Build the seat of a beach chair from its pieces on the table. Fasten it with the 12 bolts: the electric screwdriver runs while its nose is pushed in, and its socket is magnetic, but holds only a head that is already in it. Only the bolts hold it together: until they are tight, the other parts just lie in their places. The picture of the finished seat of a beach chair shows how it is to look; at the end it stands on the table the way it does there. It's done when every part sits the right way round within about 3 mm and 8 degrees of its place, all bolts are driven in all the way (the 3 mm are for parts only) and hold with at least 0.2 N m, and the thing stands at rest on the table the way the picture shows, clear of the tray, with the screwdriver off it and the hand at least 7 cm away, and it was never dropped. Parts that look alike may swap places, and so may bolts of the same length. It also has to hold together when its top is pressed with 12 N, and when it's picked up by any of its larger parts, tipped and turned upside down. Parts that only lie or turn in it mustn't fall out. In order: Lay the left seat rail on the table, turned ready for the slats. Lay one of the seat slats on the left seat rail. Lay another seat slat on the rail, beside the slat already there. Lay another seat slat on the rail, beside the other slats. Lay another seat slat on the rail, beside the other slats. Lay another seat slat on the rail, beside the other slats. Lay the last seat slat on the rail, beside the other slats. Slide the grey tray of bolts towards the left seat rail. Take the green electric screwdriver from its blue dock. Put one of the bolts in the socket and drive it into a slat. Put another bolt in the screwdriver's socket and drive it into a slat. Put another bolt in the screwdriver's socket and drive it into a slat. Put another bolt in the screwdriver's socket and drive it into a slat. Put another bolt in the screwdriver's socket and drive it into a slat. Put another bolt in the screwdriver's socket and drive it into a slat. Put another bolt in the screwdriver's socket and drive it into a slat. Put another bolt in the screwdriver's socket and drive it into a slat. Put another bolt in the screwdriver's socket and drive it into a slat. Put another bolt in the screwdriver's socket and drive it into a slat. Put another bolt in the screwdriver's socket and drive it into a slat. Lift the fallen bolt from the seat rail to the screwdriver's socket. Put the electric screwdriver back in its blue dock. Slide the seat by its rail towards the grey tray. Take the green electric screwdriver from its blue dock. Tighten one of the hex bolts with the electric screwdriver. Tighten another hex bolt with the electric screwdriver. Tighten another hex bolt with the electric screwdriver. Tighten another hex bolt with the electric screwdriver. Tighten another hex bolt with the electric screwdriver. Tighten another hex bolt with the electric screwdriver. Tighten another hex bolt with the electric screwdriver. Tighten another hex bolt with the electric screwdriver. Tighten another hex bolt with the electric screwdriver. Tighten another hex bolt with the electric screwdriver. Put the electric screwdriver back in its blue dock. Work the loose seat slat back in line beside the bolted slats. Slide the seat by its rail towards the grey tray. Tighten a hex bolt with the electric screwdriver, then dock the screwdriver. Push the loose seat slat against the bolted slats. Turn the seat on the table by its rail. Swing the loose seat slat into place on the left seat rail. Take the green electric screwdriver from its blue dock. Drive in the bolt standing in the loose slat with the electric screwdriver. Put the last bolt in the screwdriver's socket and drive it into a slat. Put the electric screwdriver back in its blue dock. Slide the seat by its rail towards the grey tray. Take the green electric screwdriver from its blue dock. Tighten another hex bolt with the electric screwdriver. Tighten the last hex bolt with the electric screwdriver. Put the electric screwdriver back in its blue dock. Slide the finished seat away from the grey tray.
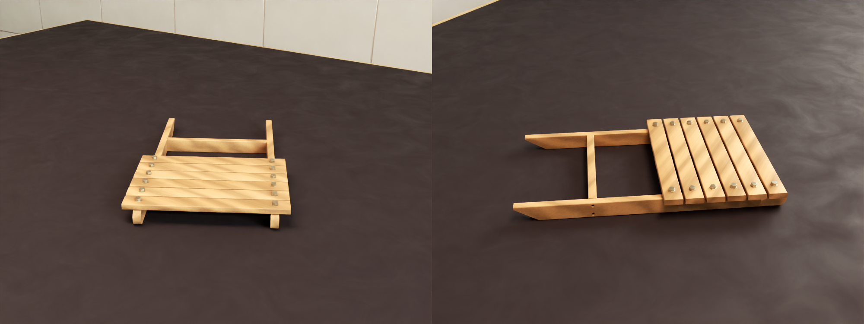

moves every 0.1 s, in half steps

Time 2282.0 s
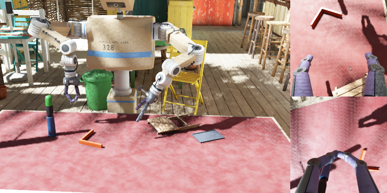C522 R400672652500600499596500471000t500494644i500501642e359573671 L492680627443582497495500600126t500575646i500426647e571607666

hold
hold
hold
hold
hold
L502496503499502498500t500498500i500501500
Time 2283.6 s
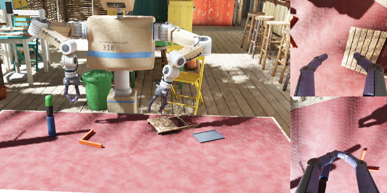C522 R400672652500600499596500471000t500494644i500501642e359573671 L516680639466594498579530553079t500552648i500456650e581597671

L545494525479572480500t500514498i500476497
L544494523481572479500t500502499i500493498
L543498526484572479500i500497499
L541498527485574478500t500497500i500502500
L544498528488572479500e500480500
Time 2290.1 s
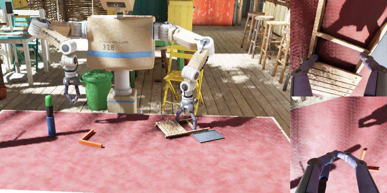C522 R400672652500600499596500471000t500494644i500501642e359573670 L560705643500600500569500428106t500562647i500439647e586600677

L506498487t500512497
Li500488497
Lt500513496
Li500487497
hold
Lt500503498i500496498
Lt500498499i500501499
Lt500496500i500502499
L498498501t500495500i500505500
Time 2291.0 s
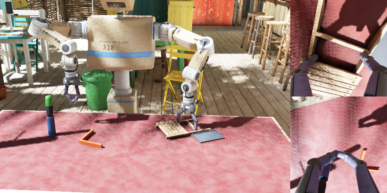C522 R400672652500600499596500471000t500494644i500501642e359573670 L561705642500600500569500428104t500560646i500440646e586600676

L497498502500500500500i500505500
Lt500497500i500505500
L499496503t500499501i500506501
Lt500489501i500520500
L499484503t500479500i500532498
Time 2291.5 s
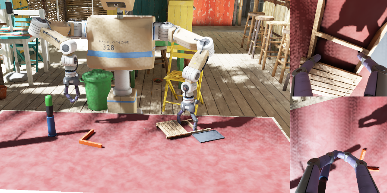C522 R400672652500600499596500471000t500494644i500501642e359573671 L561705642500600500569500428088t500554647i500450647e585600676

L498462501t500501499i500496499
L498442501i500485500
L497432502e509462504
L497434502
L498448504t500501500
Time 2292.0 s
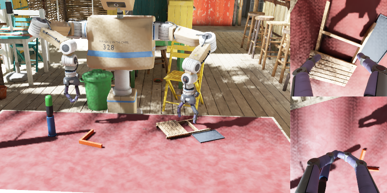C522 R400672652500600499596500471000t500494644i500501642e359573670 L560692642500600500569500428091t500555646i500447647e588593678

L498464504
hold
hold
L499496503
L499496503
hold
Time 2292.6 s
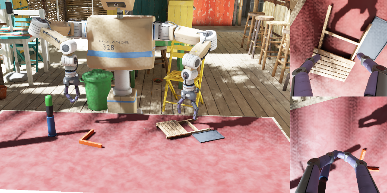C522 R400672652500600499596500471000t500494644i500501642e359573670 L560688642500600500569500428092t500555646i500446647e589591679

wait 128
R499496503
R498478501500504500500t500515492i500482490 L489484504
R496454498500512500500t500504498i500496499 L473468506
R492426493500522500500t500483502i500521504 L446460506
R487408489500532500500t500487502i500516504 L423462507
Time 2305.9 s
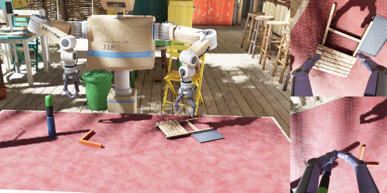C522 R400664651500600499593500463000t500491644i500504643e358568673 L555683642500600500569500428092t500555646i500446647e588589677

R478400478500540500500t500483502i500522504 L408466509500500500500e456480456
R470404464500546500500t500492501i500510502 L403468512e446470450
R457422449500548500500t500488500i500515501e506452522 L403472512
R445444437501550502500t500481500i500521500 L406476513e434472453
R441470430501546502500e517490497 L417480513
